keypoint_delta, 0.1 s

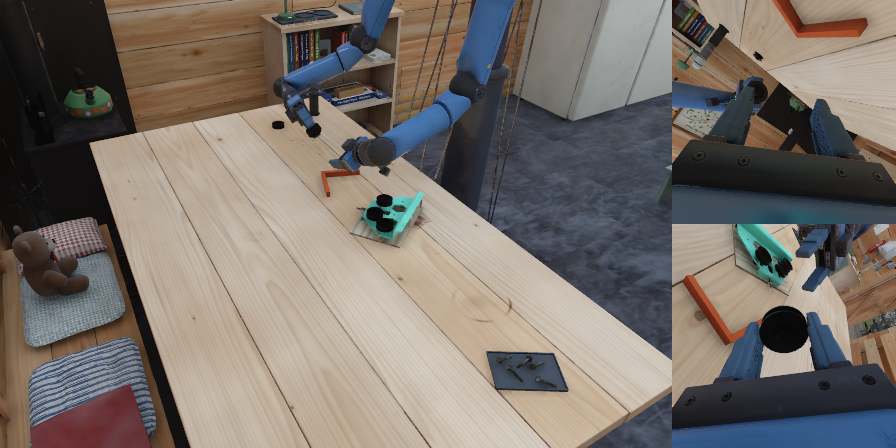R -71 733 1512, 48 29 -83, -28 -84 -46, 49. L 22 735 1338, -44 46 77, -63 45 -63, 64. Base. Camera 891, 0 60 80, 100 -1 0

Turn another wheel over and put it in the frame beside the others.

R508510476503449477497460503 L482515528485451527495443510 B500500500
